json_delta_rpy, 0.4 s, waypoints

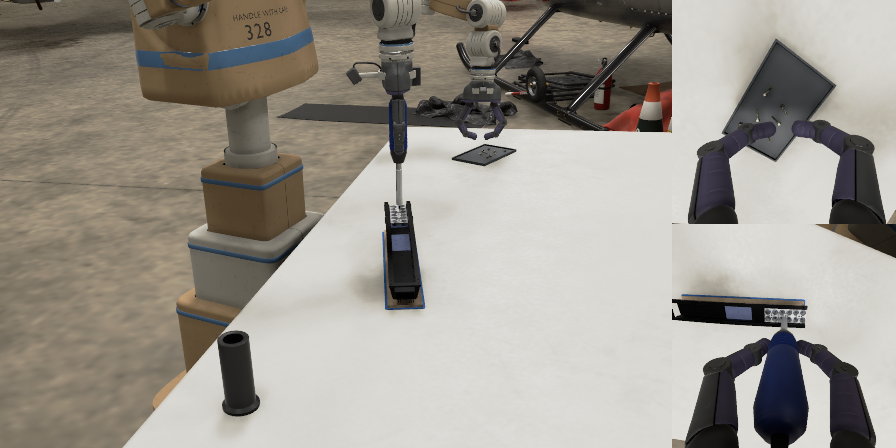R 487 -203 193, 0 -1 -100, -45 89 -1, 26, tips 0 -22 146, 0 20 146. L 439 377 40, 2 -12 -99, -92 -38 3, 16, tips 0 16 130, 0 -16 131. Base. Camera 1042 -1380 558, -47 80 -37, 87 49 -6

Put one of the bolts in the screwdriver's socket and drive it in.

{"right": {"position": {"x": -0.1, "y": 0.1, "z": 0.0}, "grip": 0.09, "thumb": {"thumb_x": 0.0, "thumb_y": 16.2, "thumb_z": -5.1}, "index": {"index_x": 0.0, "index_y": -22.6, "index_z": -9.6}}, "left": {"position": {"x": 8.5, "y": 46.5, "z": -8.6}, "rotation": {"roll": 7.2, "pitch": 1.1, "yaw": 1.5}, "thumb": {"thumb_x": 0.0, "thumb_y": -0.4, "thumb_z": 0.3}, "index": {"index_x": 0.0, "index_y": -0.1, "index_z": -0.1}}}
